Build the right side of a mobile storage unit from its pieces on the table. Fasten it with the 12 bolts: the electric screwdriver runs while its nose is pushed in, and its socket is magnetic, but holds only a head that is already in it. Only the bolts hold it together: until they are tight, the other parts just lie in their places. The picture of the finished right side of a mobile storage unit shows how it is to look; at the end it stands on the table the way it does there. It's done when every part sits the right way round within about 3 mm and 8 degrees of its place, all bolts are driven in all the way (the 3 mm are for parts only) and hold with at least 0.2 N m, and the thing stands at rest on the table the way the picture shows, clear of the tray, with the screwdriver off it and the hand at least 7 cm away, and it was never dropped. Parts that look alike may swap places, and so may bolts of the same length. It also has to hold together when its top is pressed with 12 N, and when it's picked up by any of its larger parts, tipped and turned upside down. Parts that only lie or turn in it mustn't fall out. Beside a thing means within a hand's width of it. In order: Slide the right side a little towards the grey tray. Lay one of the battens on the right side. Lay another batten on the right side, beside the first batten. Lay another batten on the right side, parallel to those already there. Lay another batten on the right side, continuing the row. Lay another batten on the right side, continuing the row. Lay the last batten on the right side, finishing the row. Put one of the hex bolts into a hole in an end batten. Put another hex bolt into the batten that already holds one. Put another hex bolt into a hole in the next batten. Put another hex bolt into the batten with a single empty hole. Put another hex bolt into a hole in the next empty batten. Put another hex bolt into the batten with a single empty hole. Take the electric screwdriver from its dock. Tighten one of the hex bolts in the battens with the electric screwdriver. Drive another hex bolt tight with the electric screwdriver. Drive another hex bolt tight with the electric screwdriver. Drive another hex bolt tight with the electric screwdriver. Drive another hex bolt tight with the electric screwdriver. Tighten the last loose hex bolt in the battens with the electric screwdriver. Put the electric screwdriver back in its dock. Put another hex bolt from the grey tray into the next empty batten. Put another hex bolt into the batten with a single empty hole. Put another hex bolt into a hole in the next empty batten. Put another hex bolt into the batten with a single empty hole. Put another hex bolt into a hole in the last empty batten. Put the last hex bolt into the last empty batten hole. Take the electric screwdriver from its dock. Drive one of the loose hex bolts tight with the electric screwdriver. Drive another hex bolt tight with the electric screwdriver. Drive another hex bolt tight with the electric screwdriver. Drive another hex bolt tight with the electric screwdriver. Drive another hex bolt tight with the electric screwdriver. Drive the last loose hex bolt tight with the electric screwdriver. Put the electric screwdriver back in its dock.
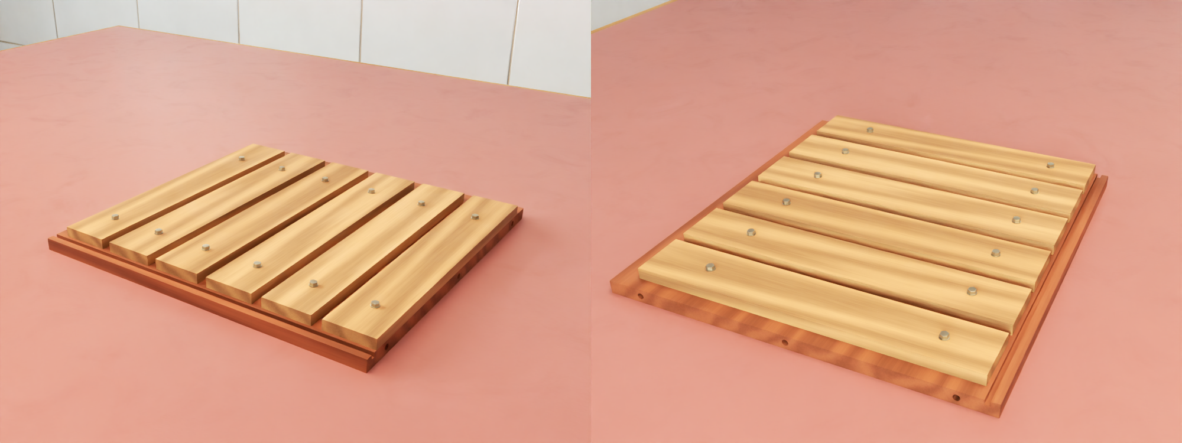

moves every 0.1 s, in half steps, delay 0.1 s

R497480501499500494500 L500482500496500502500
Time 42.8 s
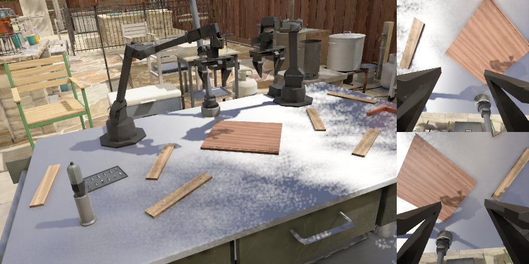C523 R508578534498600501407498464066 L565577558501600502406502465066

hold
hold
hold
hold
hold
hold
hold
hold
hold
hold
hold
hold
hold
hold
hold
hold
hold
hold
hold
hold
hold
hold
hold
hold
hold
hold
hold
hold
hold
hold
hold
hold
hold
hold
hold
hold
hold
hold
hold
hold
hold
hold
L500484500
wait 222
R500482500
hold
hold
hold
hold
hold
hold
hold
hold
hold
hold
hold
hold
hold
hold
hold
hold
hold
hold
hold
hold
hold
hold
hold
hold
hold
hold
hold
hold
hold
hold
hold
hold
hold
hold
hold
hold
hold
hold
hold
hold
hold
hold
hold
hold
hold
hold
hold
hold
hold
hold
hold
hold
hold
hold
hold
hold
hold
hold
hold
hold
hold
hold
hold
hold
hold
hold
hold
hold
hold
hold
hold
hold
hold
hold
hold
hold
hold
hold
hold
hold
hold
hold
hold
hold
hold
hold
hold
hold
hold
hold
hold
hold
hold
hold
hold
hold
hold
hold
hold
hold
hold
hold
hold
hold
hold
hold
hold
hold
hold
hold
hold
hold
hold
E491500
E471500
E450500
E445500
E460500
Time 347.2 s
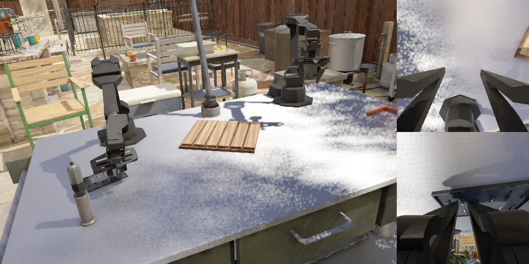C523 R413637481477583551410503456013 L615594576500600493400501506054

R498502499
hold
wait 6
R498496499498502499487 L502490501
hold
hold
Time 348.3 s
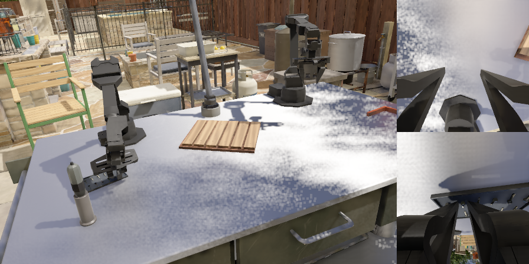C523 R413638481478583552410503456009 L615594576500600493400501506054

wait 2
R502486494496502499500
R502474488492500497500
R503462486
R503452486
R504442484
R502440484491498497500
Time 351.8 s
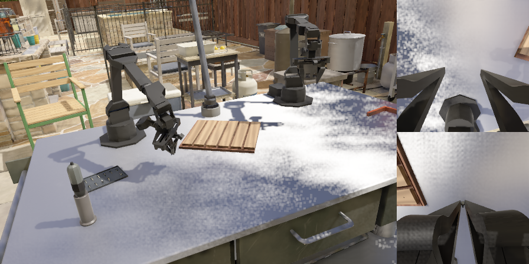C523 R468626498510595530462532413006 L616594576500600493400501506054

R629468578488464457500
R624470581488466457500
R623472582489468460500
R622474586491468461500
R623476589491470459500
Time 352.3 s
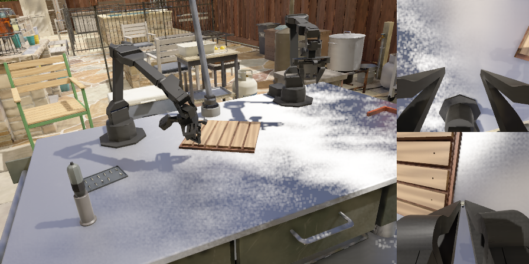C523 R492624513527592529492532406006 L616594576500600493400501506054

R628476588491470459500
R628474588490474458500
R628472588490474458500
R626470588490476456500
R625472589492478457500
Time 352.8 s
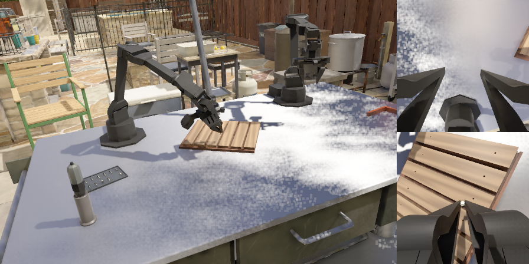C523 R512623530542585531517527405006 L616594576500600493400501506054

R625472589492480457500
R626472592490484458500
R625472591490486458500
R619476589489488460500 L503488499494500500500
R605484580491490465500
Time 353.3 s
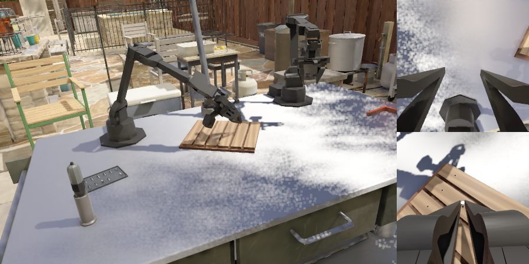C523 R537622549558574534537513408006 L616594576500600493400501506054

R585494560493494472500
R560502541495498479500 L502490501
R538510520498500487500
R521508507
R515500501
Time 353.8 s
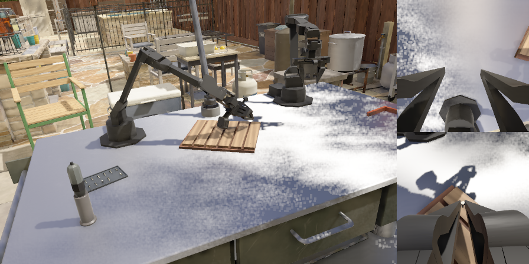C523 R550626561567566534543503410006 L616594576500600492400501506054

hold
R511486500499500496500
hold
hold
hold
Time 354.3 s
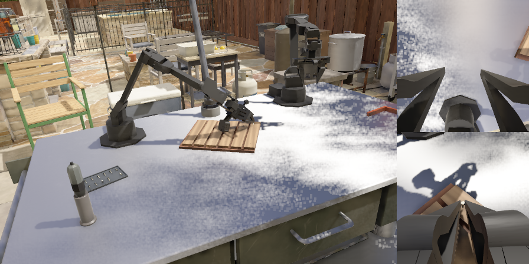C523 R551628562567566534543503410006 L616594576500600492400501506054

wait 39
R514476497
R515474495499502496500
R517476493
R518478492
R517482493498502493500
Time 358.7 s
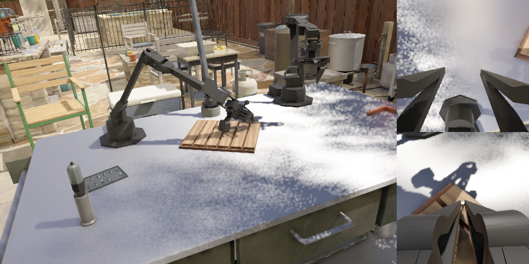C523 R551629561567566534543503410006 L616594576500600492400501506054

R515482495
R515480495
R514478497
R514480497
hold
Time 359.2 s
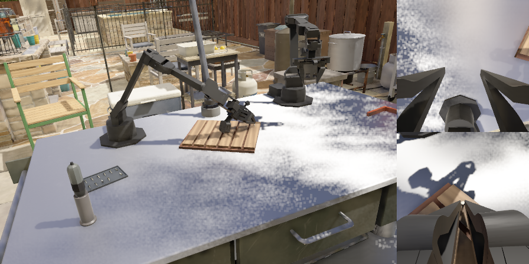C523 R552630561567566534542503409006 L616594576500600492400501506054

R516480497
hold
R516480497499500496500
hold
R516476497500500494500
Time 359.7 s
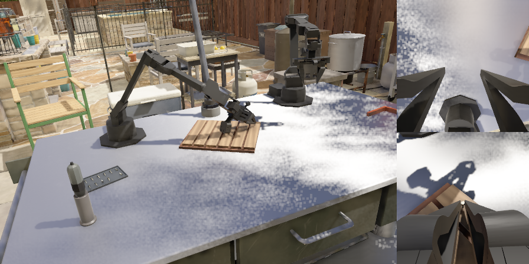C523 R553630561567566534543503410006 L616594576500600492400501506054

hold
hold
hold
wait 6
R514472497498500493514
R514472497498500493507
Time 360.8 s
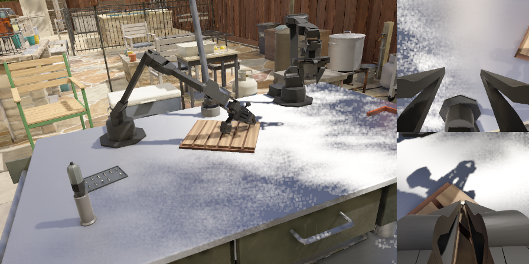C523 R553631561567566534543504410006 L616594576500600492400501506054

R514472497
R512468496
R508462494
R501450492
R488436485502502494500
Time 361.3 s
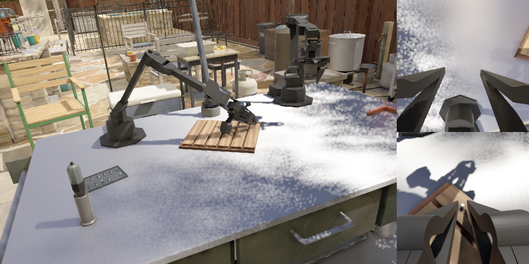C523 R553630561567566534543503410013 L616594576500600492400501506054

R470428470503504499500
R452426451505506504500
R431438433506510513500
R410448419508512520500
R396456410508514526500
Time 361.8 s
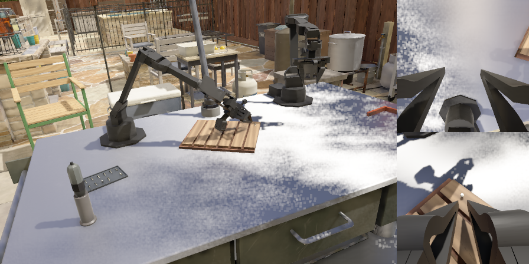C523 R546626556563569535541508409013 L616594576500600493400501506054

R389462407507514528500
R388466405506516530500
R390470403504518531500
R390472403504522531500
R390474403503524533500
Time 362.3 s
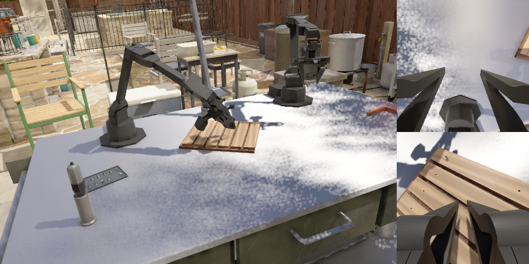C523 R524624539550580534528523407013 L616594576500600493400501506054

R388476405503526533500
R383478405503526533500
R380478408503528533500
R379478410502530535500
R381476411501532534500
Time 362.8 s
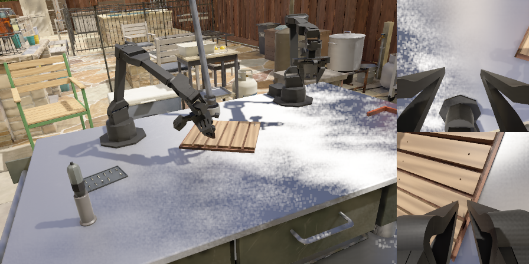C523 R502625521533589531504531405013 L616594576500600493400501506054

R382478409501534534500
R381482411501534534500
R380488413502536537500
R382490415502536537500
R380494421504538537500
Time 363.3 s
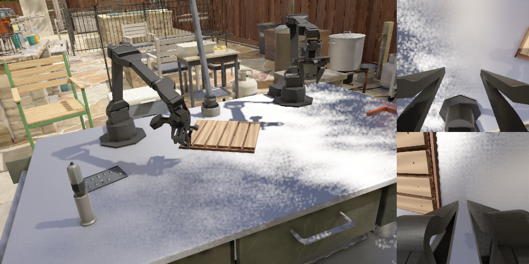C523 R477625505514594530474532409013 L616594576500600493400501506054

R374500425505538540500
R368504429507540541500
R367504433506540543500
R365502439507542545500
R365502445509542546500
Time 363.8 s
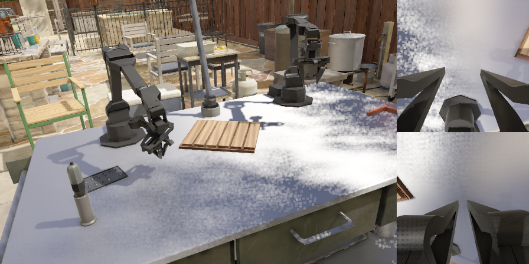C523 R452628492495594534443525422013 L616594576500600493400501506054

R364502451508540548500
R372504459508538543500
R387504466507532539500
R416508479504524529500
R445510489503514520500
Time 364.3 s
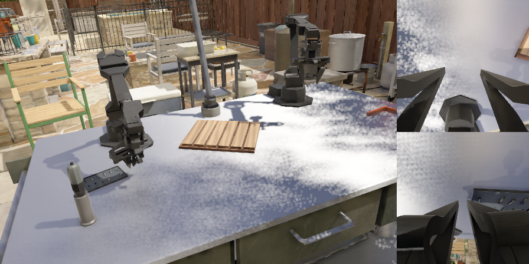C523 R426631484477586545419509442013 L616594576500600493400501506054

R473510492500508511500
R489506494
hold
hold
hold
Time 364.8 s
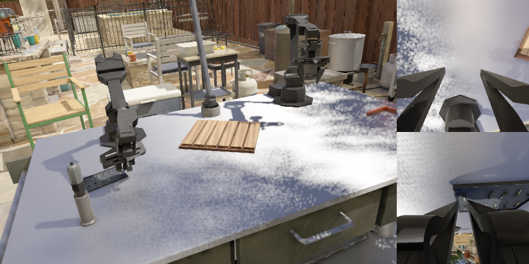C523 R419634484472582549415503447013 L616594576500600493400501506054

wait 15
R498490495496498499500
R499488496494496498500
R499488497494490498500
R498490499494484498500
R498492499494482498500
R498494499492484499500
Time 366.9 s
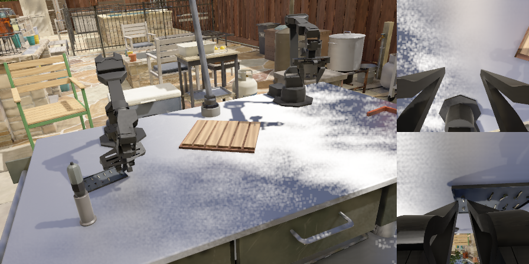C523 R419635484471583549417503445013 L616594576500600493400501506054

R498496499494488500500
R496500499496494499500
R496496492496496499500
R495494485494498498500
R493492483
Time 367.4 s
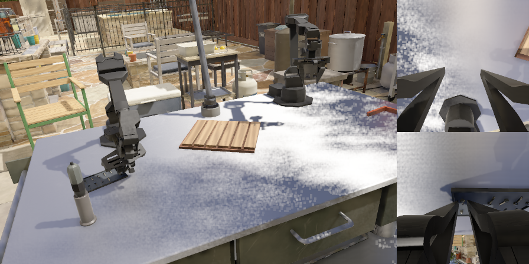C523 R418637484468583546421503439013 L616594576500600493400501506054

R493492483496500499496
R493492483
R495492485
R496492488496504499500
R500492489496508499500
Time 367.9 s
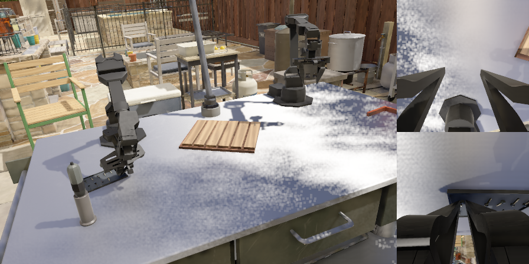C523 R417637484468583545421503439008 L616594576500600493400501506054

R501494490496516499500
R503492491496524499500
R504492489496528499500
R502490488496528499500
R502490488496522499500
